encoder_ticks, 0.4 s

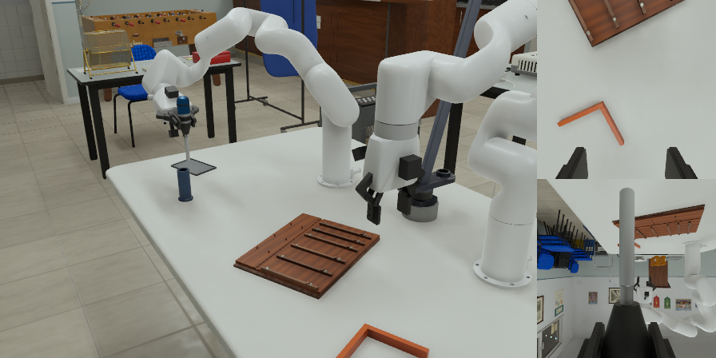R joints -24 35 -20 85 61 121 43, 536 -440 266, -2 96 -27, -100 -3 0, 37. L joints 3 -26 0 138 1 68 -87, 399 306 251, -1 -2 -100, -100 0 1, 66. Camera 1018 978 688, -44 -81 -39, -88 48 -3
1778,2450,1818,3015,2747,3420,2538,37,2082,1748,2051,3621,2063,2824,1054,66

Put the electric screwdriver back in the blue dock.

1731,2536,1826,2918,2752,3451,2533,0,2082,1748,2051,3620,2063,2824,1054,66
